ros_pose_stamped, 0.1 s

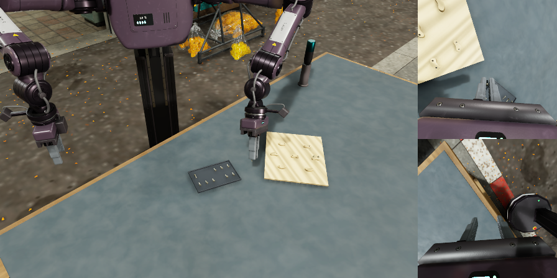R 504 -331 156, 0 0 -100, -100 0 0, 44. L 554 235 70, 43 -14 -89, 63 -66 41, 6. Base. Camera 1271 -79 772, -75 18 -64, 24 97 -1
right_pose: {position: {x: 0.5040, y: -0.3308, z: 0.1555}, orientation: {x: -0.707, y: 0.708, z: 0.000, w: 0.001}}
right_gripper: {position: 0.0440}
left_pose: {position: {x: 0.5540, y: 0.2353, z: 0.0704}, orientation: {x: 0.895, y: 0.380, z: 0.176, w: 0.152}}
left_gripper: {position: 0.0060}
base: {forward: 0.0000, left: 0.0000, turn_left: 0.000}

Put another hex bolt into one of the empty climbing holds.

right_pose: {position: {x: 0.5040, y: -0.3307, z: 0.1557}, orientation: {x: -0.707, y: 0.708, z: 0.001, w: 0.001}}
left_pose: {position: {x: 0.5594, y: 0.2680, z: 0.0696}, orientation: {x: 0.870, y: 0.458, z: 0.090, w: 0.156}}
left_gripper: {position: 0.0000}
